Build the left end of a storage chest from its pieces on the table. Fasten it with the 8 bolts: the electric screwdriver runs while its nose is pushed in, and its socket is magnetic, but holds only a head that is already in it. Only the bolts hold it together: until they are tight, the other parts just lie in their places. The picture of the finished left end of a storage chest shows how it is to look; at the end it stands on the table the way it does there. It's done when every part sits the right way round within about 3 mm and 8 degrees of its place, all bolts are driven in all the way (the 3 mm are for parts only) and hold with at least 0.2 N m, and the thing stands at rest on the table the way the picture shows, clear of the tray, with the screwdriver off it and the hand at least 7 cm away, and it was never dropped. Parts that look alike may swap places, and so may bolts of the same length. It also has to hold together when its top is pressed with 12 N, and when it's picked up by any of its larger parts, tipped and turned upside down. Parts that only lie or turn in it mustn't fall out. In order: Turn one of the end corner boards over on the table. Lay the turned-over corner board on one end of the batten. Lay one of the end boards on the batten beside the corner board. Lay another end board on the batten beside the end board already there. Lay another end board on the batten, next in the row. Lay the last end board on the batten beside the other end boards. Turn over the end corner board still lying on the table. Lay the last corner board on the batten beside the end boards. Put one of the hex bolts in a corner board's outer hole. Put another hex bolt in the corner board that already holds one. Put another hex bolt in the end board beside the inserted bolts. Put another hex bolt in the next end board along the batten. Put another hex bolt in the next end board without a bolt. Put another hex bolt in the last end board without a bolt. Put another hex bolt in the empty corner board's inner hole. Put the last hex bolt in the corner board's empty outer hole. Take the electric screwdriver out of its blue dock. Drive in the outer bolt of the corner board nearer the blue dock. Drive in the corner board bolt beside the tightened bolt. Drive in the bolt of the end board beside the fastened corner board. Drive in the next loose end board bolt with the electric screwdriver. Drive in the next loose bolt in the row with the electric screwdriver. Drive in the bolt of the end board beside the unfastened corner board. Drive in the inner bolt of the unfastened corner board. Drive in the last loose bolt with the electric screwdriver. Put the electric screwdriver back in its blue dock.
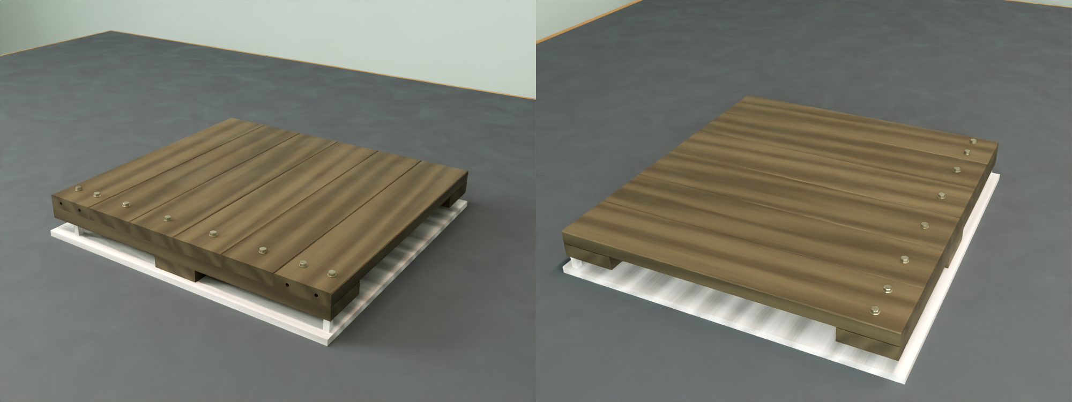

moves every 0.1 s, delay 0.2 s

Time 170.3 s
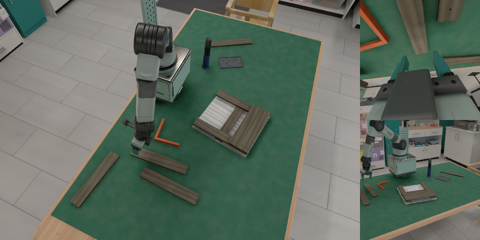C556 R452759387478597509462500407066e477626411

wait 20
R500501500
R501503500499500498500
R502506499498500496500
R503513499497499493500
R506521498496499489500
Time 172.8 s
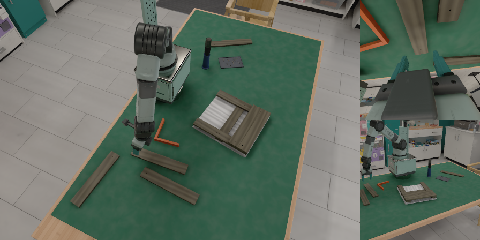C556 R452759387479598508463500407066e475627411

R507525498495499487500
R506524497495499488500
R504521498497499492500
R502517499499500496500
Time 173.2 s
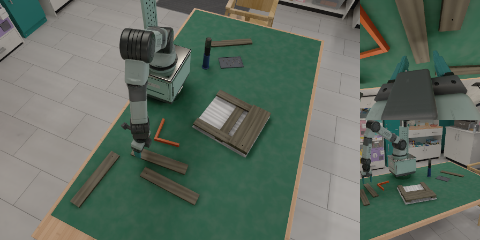C556 R455768386494600502464500407066e461632409

R501512499
R500507500
R500503500
R500502500
